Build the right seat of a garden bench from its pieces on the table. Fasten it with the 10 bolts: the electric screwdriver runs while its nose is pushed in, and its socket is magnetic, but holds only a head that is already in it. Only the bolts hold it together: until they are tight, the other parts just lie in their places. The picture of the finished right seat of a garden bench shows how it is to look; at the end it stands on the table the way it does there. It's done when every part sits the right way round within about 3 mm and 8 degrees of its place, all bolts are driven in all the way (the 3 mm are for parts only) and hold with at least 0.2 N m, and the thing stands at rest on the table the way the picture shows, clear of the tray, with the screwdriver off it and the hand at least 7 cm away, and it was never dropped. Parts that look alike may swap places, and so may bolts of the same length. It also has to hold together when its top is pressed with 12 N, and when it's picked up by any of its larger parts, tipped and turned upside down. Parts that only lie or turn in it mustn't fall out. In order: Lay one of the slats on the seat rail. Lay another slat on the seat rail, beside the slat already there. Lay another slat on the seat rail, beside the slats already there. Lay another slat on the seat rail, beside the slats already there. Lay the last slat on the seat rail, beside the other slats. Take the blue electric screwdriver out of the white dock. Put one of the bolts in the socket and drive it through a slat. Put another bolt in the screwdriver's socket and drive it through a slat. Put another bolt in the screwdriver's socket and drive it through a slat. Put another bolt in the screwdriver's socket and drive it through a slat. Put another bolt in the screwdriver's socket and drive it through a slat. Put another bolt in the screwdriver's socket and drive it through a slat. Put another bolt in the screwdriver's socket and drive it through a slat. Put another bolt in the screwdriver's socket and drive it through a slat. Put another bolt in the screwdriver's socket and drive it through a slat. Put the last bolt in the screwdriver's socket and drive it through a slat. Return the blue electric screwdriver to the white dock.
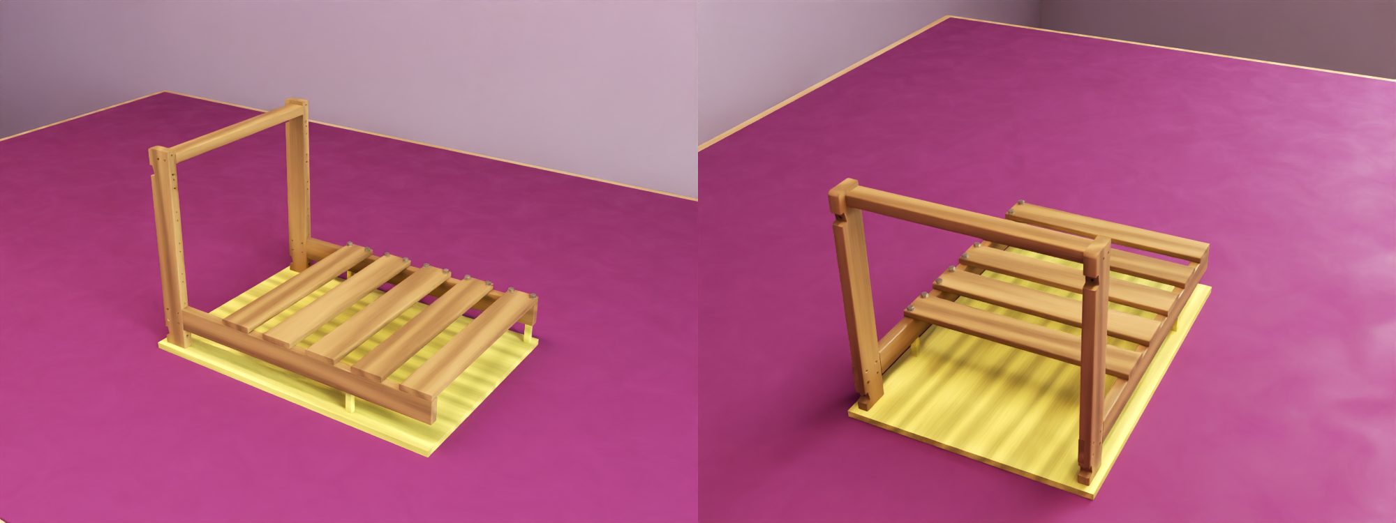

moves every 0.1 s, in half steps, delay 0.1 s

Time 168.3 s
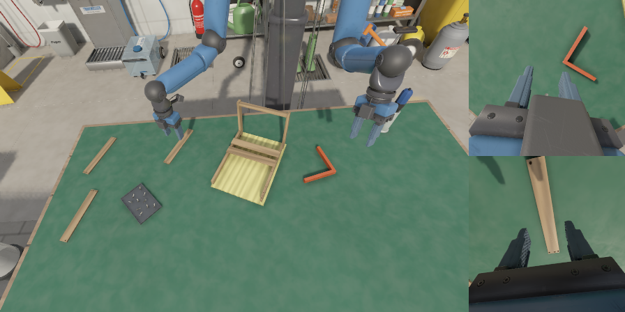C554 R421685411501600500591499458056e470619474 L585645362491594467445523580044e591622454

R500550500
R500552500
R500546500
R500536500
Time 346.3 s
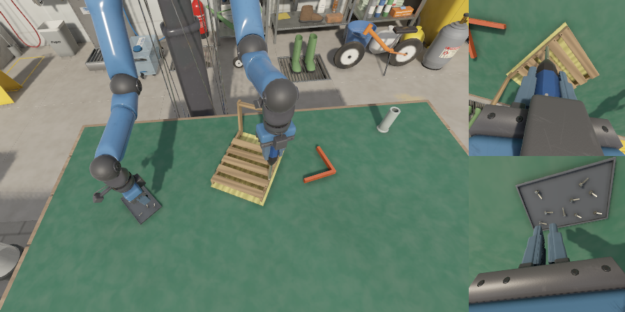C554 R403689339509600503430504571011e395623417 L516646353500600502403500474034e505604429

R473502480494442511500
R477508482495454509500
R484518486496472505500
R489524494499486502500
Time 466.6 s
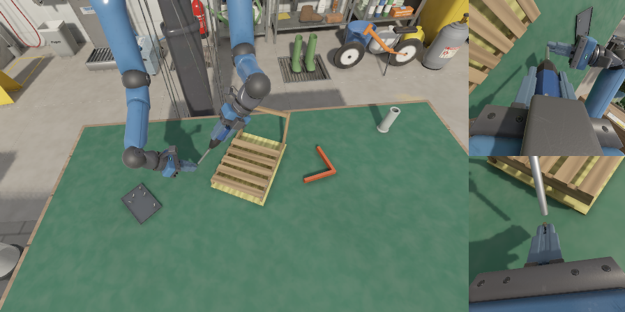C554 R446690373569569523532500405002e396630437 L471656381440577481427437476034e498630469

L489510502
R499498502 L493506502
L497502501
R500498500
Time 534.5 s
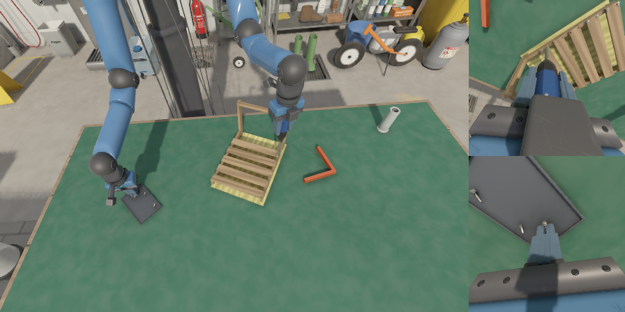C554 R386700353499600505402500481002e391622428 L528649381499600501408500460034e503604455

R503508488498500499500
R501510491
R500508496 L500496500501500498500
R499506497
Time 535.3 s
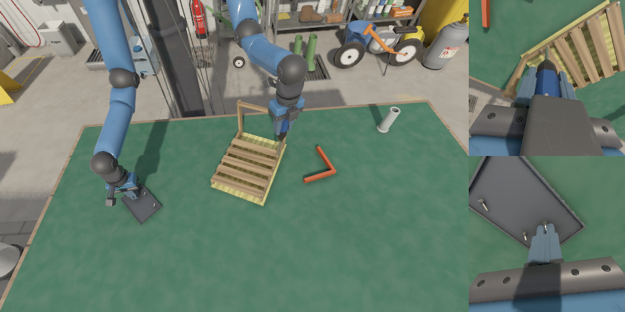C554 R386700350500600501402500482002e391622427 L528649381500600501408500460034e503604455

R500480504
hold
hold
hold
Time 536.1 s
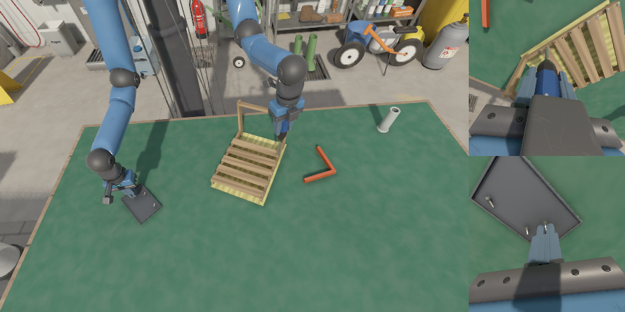C554 R386696350500600501402500482002e391622428 L528649381500600501408500460034e503604455

hold
hold
hold
hold
hold
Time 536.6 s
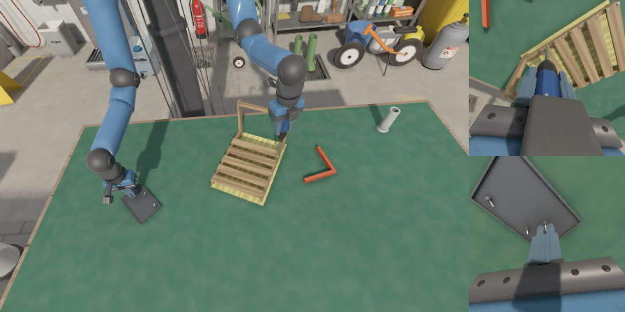C554 R386696350500600501402500482002e391622428 L528649381500600501408500460034e503604455

hold
R500494500 L501498503
R500486500 L501502503
R506482501498498499500 L499506502
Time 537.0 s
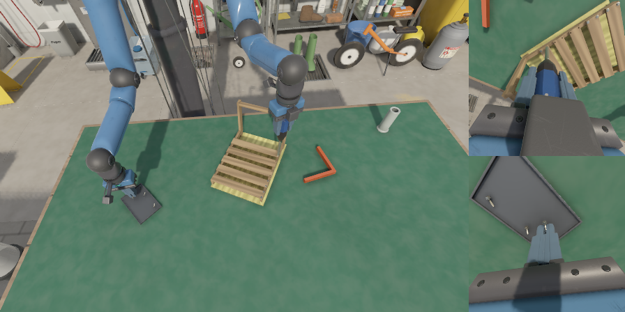C554 R386696350500600501402500482002e391622428 L528649381500600501408500460034e503604455

R520486505501492498500 L500506500
R541490509503484495500 L502506501
R564490511504472490500 L502512501
R583490513506462487500 L502514501
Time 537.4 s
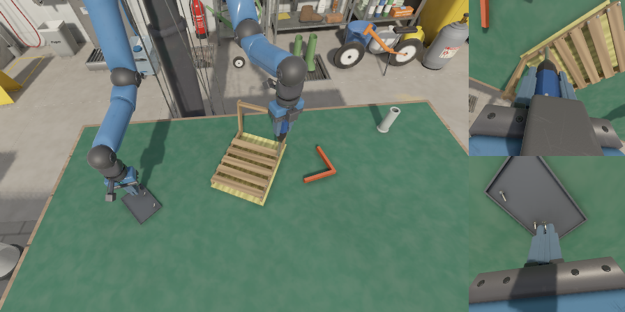C554 R391693351502600501403502475002e392623429 L528650381500600501408500460034e503604455

R595490514506454483500 L500512500
R598490516505448480500
R597490515504444479500 L502510501
R594490515503444476500
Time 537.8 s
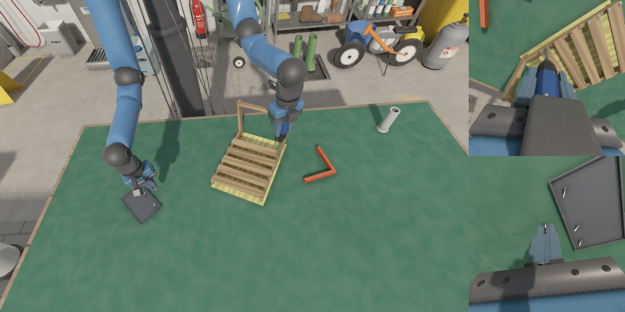C554 R411691354513599508418515445002e395623429 L527651381500600501408500460034e503604455

R588490514501446475500
R586490513498446473500 L502510501
R584490512496446472500 L502510501
R585492514494446471500
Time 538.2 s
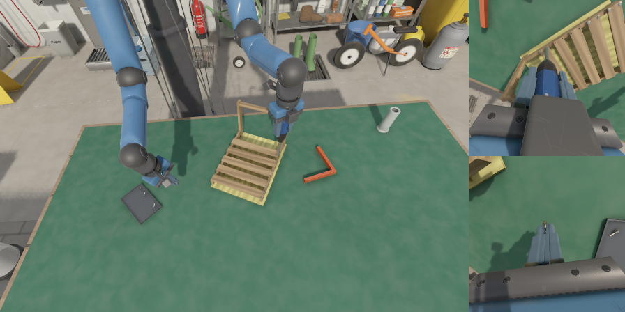C554 R430688357526595516452527416002e399621426 L528651381500600501408500460034e503604455

R587492515493448470500
R588490514490450470500 L501510503
R590490513488450469500
R595490514489450468500 L502512501
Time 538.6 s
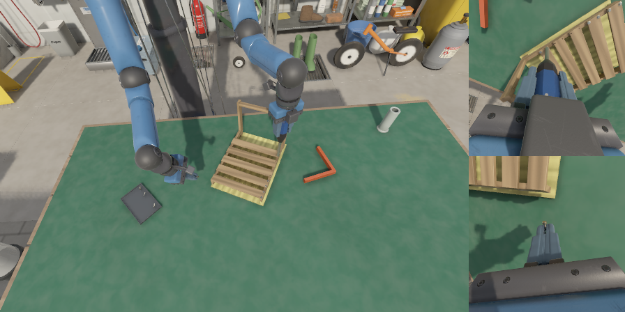C554 R449686361538590523495527404002e403620422 L528652381500600501408500460034e503604455

R597490515488452467500
R595490514485458467500 L502512501
R592490514484464472500
R580492514489470477500
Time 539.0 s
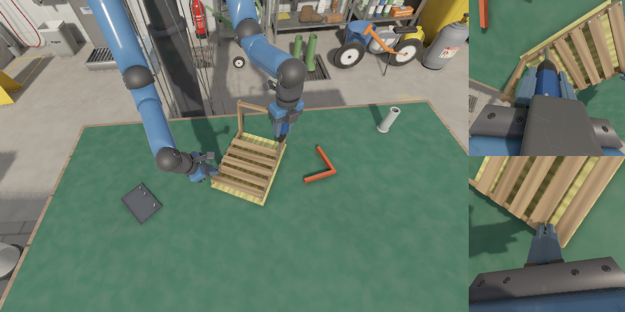C554 R470684364549581531535513407002e410616417 L528652381500600501408500460034e503604455

R560494509492478483500
R538502502495488490500
R521512501497496493500
R508514498499500497500 L500512500
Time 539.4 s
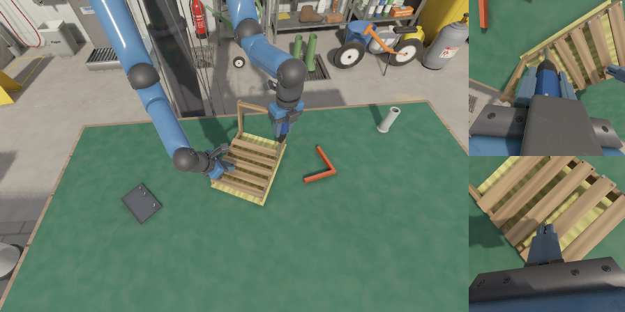C554 R484683367554577534552501414002e416613413 L528652381499600501408500460034e503604455

R503514499
R501512498 L502512501
hold
R499506497 L502512501
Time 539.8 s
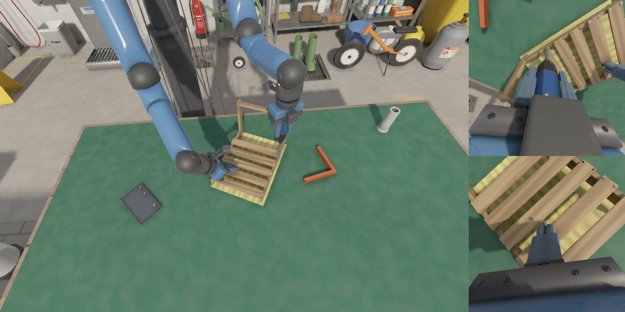C554 R485686367555576534552500415002e417612412 L527652381500600501408500460034e503604455

hold
hold
hold
hold
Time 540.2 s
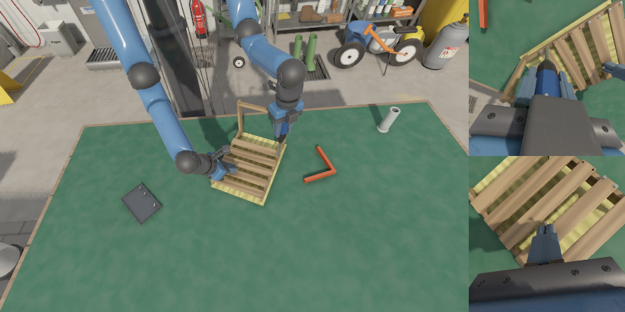C554 R485686367555576534552500415002e417611412 L528652381500600501408500460034e503604455

hold
L503512499
hold
hold
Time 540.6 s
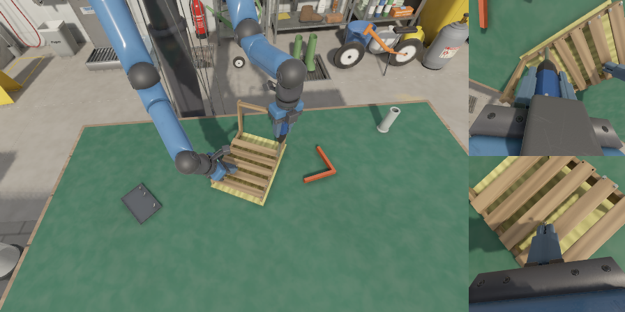C554 R485686367555576534552500415002e417611412 L528652381500600501408500460034e503604455

hold
hold
hold
hold
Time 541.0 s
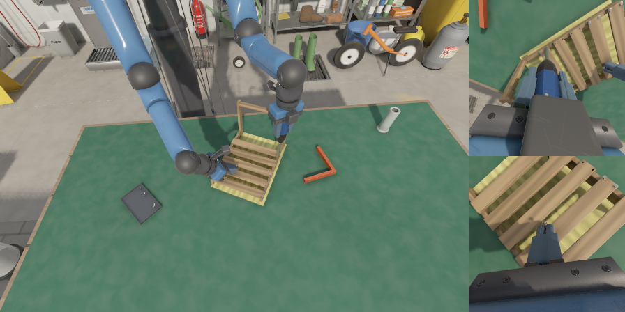C554 R485686367555576534552500415002e417611412 L528652381499600501408500460034e503604455

hold
hold
hold
hold
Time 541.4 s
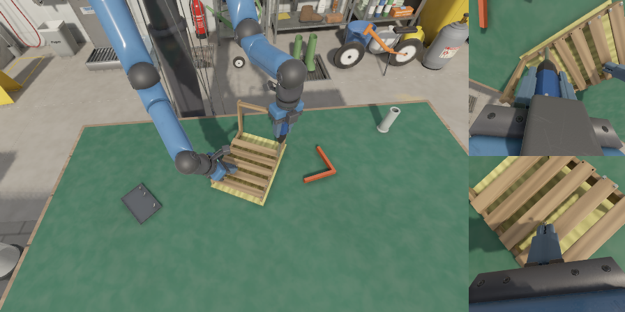C554 R485686367555576534552500415002e417611412 L528652381499600501408500460034e503604455

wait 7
L502506501
R501508498 L502500501
L503486499
L503470499
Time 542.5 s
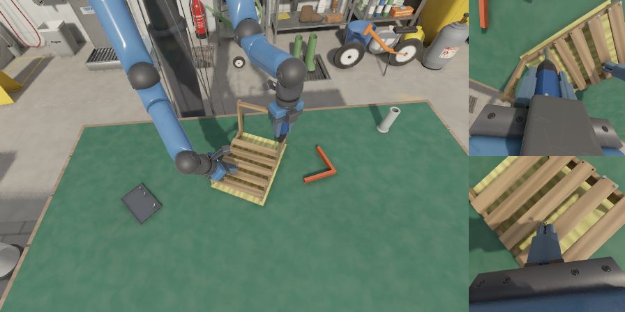C554 R485686367555576534552500415002e417611412 L528651381500600501408500460034e503604455

L503464499
L501474498
R500502500 L498484499
R500494500 L494488499499500502500
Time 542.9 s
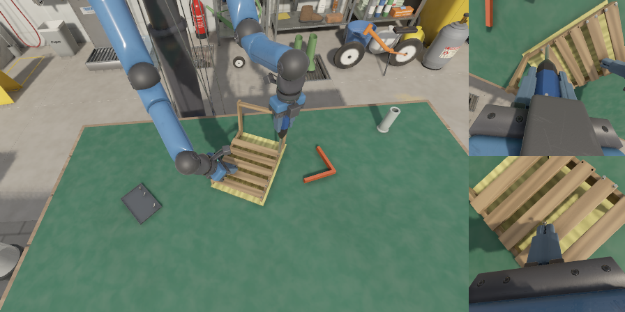C554 R485686367555576534552501415002e417611412 L528646381500600501408501460034e503604455

R495484501 L478494501497498505500
R486476503 L458500507495498509500
R465474507501500498500 L435502510491496515500
R441478508502500497500 L415504509485494524500
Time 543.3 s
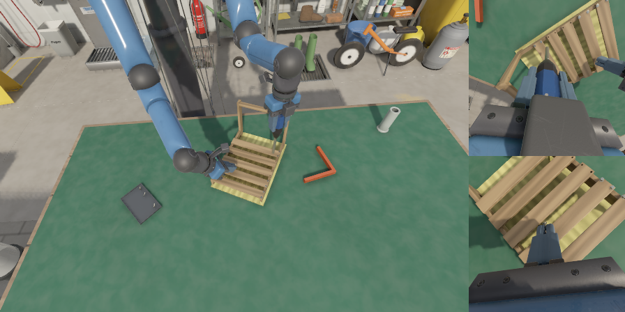C554 R483682367555576534552501415002e415614414 L522645382495600498409495459034e502605456

R422486513503500495500 L404504507484494530500
R410492513504500493500 L403504506482494533500
R407510514504500493500 L401508508480492537500
R412530514504498493500 L400514509482492538500
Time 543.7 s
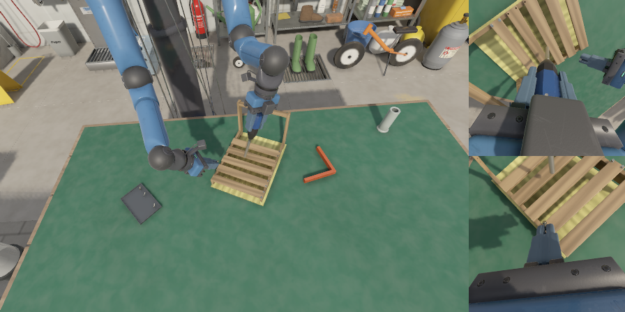C554 R465679369558573535552500414002e406619421 L501647383473595484415469457034e497612465

R420538512504498493500 L403516509483494536500
R428540510503500495500 L407516506485494533500
R446534507 L415516504486494527500
R467522503503500499500 L430516504489496522500
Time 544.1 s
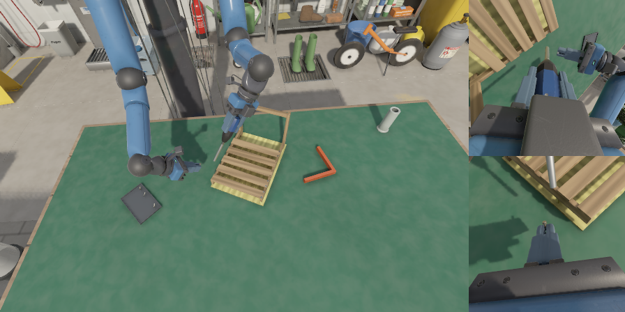C554 R449688371562569537552500414002e399621424 L480651385451583472429444458034e492619477

R483510501 L451514500494498513500
L474514496
L489510495499500502500
hold
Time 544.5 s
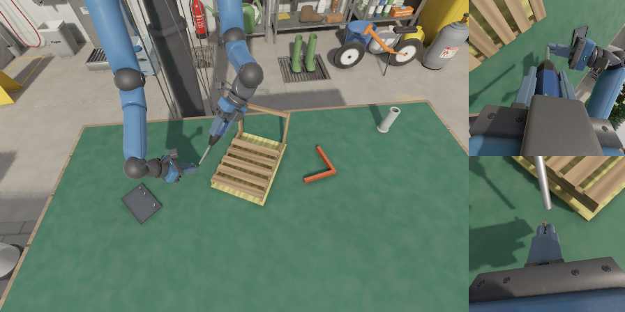C554 R445690372562569538552501415002e397621423 L470655384446578468434437459034e490621481

hold
hold
hold
R500500500
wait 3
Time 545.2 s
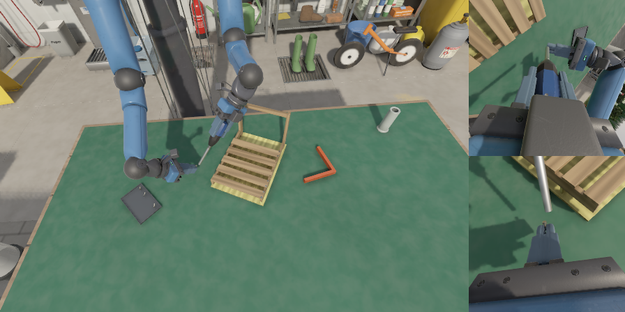C554 R446690372562569538552501415002e397621423 L470655384446578468434437460034e489621481

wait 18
L496500502
L490504505
L487506506
L485508505
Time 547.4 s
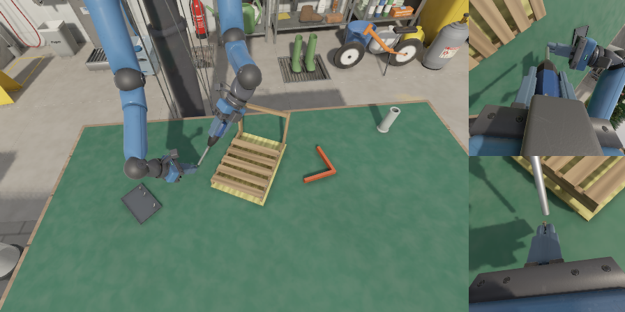C554 R446690372562569538552501415002e397621423 L469656385446578468434437460034e489621482

R499498502 L486506503
L492502502
hold
hold
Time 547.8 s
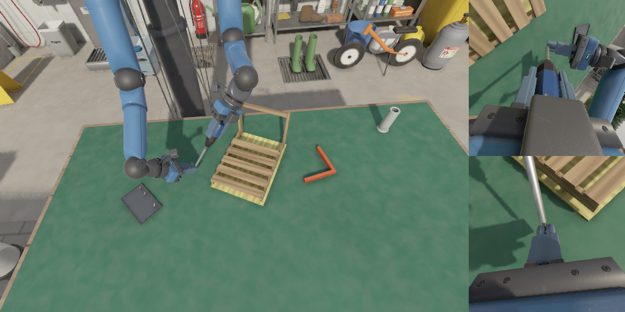C554 R445690372562569538552501414002e397621423 L467657385446578468434437460034e488622483

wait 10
L497500501
L497502498
L495506497499500502500
L493508496
L490508496
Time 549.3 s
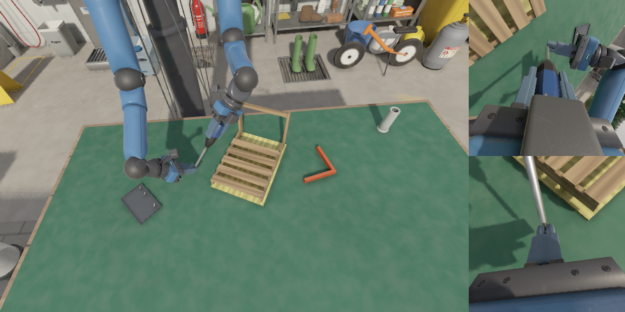C554 R445690372562569538552501414002e397621423 L467658385445577468434437460034e488622483

L490508496
L492506498
hold
hold
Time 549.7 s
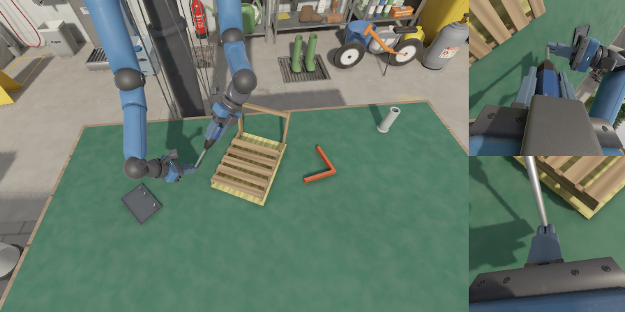C554 R445690371561569538552501414002e397621423 L466659384446577467434437460034e488622482

L501496503
L503492507
hold
hold
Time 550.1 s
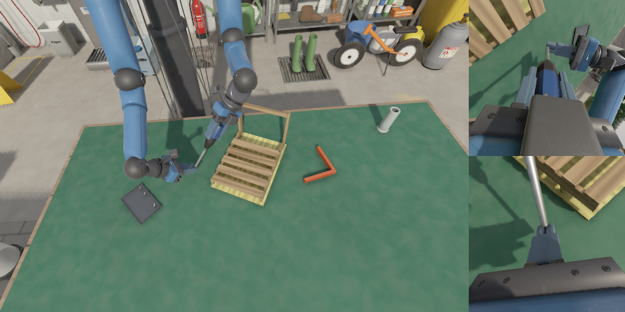C554 R445690372562569538552501415002e397621424 L466658384446577467434437460034e488622483

hold
hold
hold
hold
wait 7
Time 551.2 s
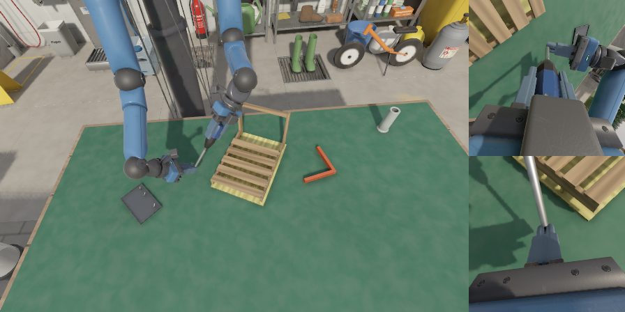C554 R445690372562569538552501415002e397621423 L466658385446577467434436460034e488622483

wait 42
R500500500498500499507
hold
hold
hold
R500496500
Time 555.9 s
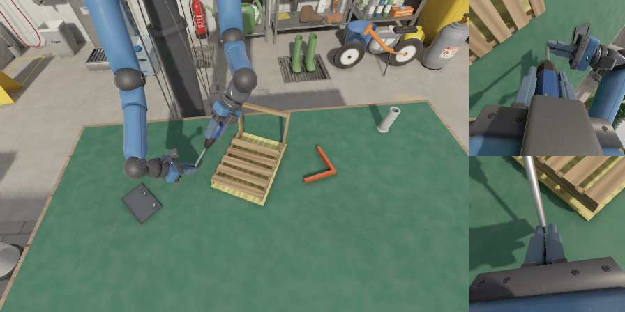C554 R445690372562569538552500415007e397621424 L466658385445577468434436460034e488622483

R496490495
R488486493500498500504 L504496500
R481484489495494497500 L513492498502502497500
R474488489487484494500 L526482495504502490500
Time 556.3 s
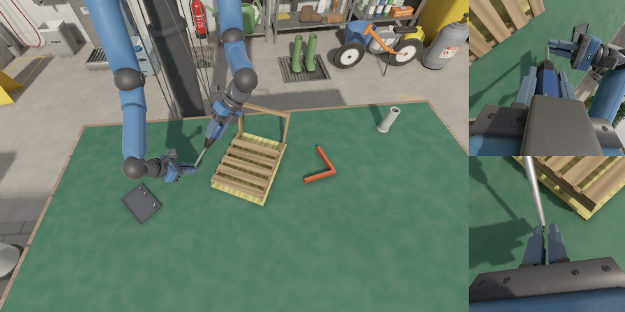C554 R444688371562569538553500415011e397621423 L466658385445577468434436460034e488622483

R471494489477470491500 L546470490506502487500
R470498491468458487500 L564462488509502482500
R470500491464454485500 L578454487511504474500
R472498492465452484500 L587452488513506471500
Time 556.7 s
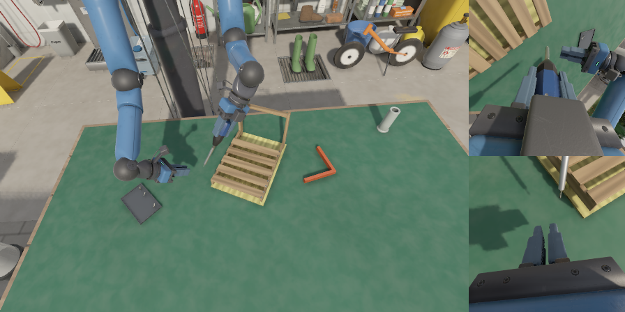C554 R438687368559571539568482429011e396620421 L476653383453584472428445458034e490619477

R475498492467452485500 L593454486515508467500
R475500492467452485500 L595462486518508467500
R475500492467452485500 L597472487519506465500
R476500493469450486500 L599478488518506467500
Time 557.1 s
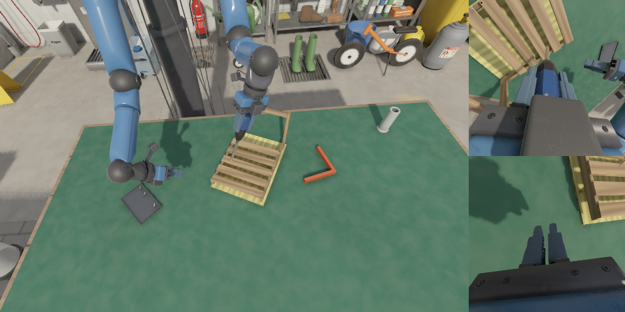C554 R432687366553574540584458465011e395619419 L496644380473595485415469457034e495612463

R478498494470450484500 L600486486515506472500
R478498494471450482500 L594492485513506475500
R478500494473450483500 L575500485510504480500
R477500495473448483500 L552506487506504487500
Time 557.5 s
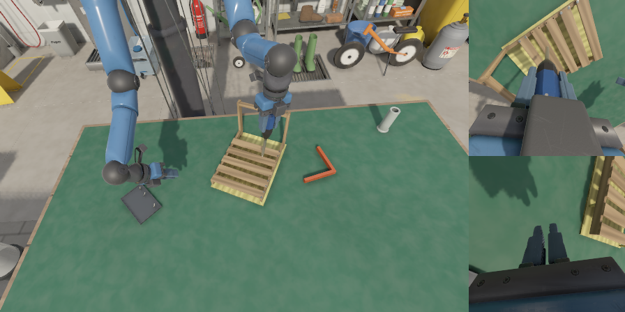C554 R427687364548578541583444509011e394618417 L517641377494600498409494459034e500603453

R477500495473448483500 L525514494
R476498493473448483500 L507514500
R475498494474448484500 L501508503
R477498495475448483500
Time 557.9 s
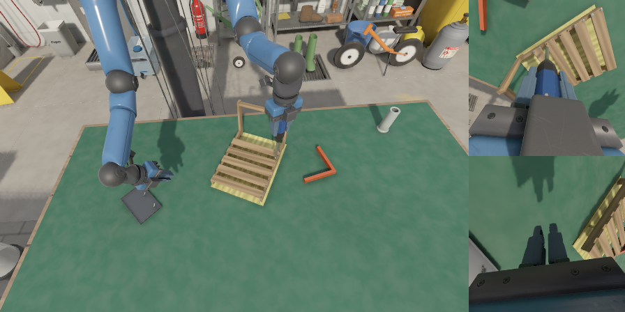C554 R422687363541581542563441551011e394617415 L524644375500600501408500460034e502600450

R478498494478446482500
R476500493478446482500
R476500493478446482500
R476498493480446483500
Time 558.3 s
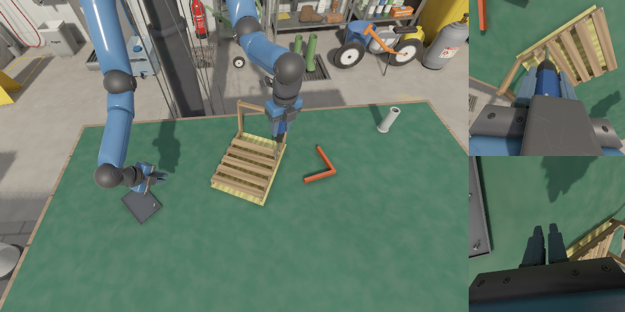C554 R417687361535583543528446580011e394616413 L524644375500600501408500460034e502600450

R478498494480446483500
R477498495481446481500
R475500494483444482500
R476500493483444482500
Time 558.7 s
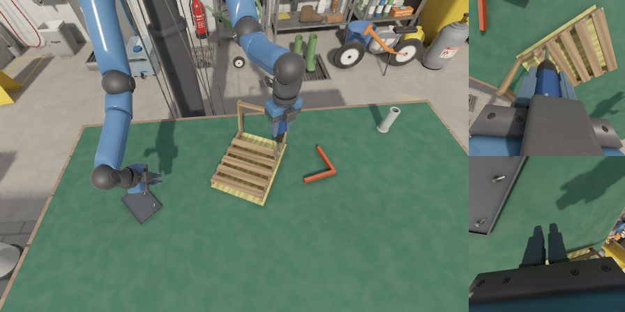C554 R412687360529585544485459590011e393615411 L524644375500600501408500460034e502600450

R476498493485444482500
R474498493485444482500
R474500493485444482500
R474500493488444481500
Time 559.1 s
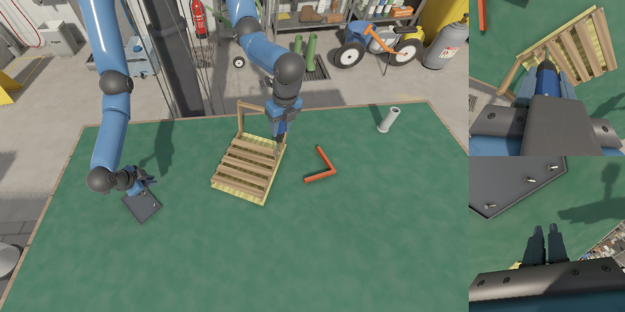C554 R407687358522587544444474578011e393614409 L524644375500600501408500460034e502600450

R472498492488444481500
R470498491490444482500
R469500490492444483500
R470506491492452486500
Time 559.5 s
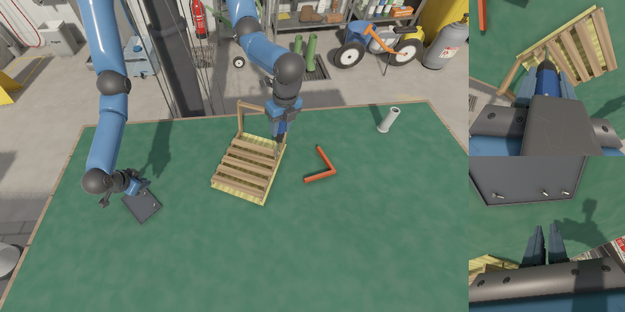C554 R400687356516588545413491549011e392612406 L524644375500600501408500460034e502600450

R480516495495468490500
R488524497497484493500
R494526499
R500522500498498499500
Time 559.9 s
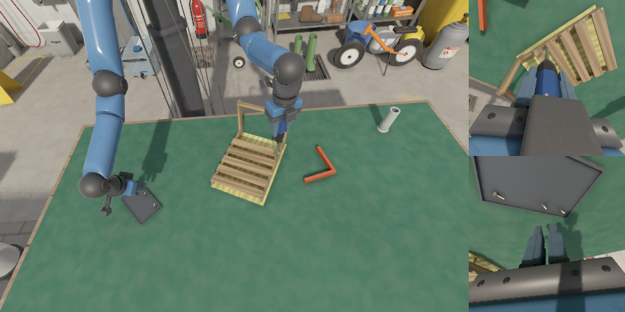C554 R396690355512589545403500525011e391610403 L524644375500600501408500460034e502600450

hold
R500502500
hold
hold
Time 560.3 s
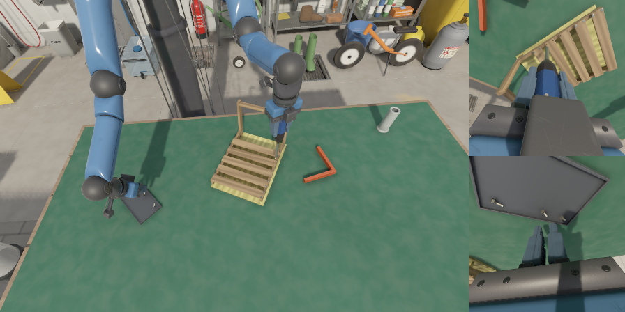C554 R396693354512589545403501524011e391609402 L524644375500600501408500460034e502600450

hold
hold
hold
hold
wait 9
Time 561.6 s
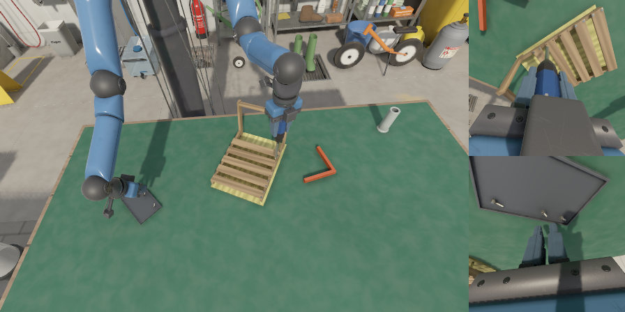C554 R396693354512589544403501524011e391609402 L524644375500600501408500460034e502600450

hold
hold
hold
hold
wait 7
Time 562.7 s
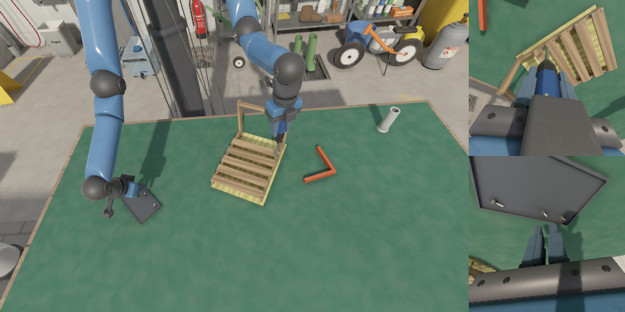C554 R396693354512589544403501524011e391609402 L524644375500600501408500460034e502600450

hold
hold
hold
hold
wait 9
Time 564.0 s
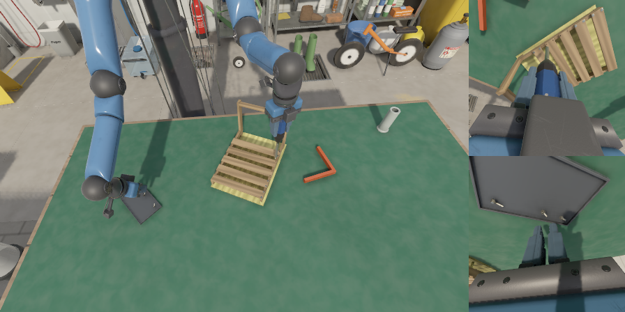C554 R396693354512589544403501524011e391609402 L524644375500600501408500460034e502600450

hold
hold
hold
hold
hold
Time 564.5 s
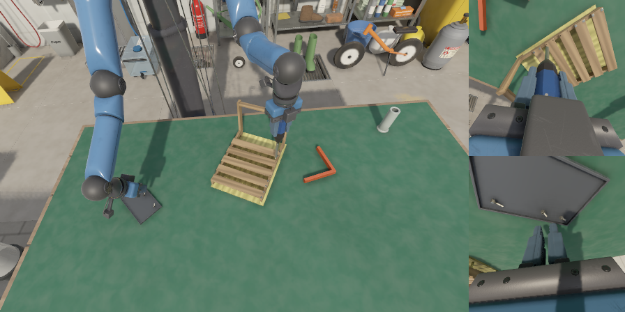C554 R396693354512589544403501524011e391609402 L524644375500600501408500460034e502600450

hold
hold
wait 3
L500498500
R498502499493498503500 L503506499
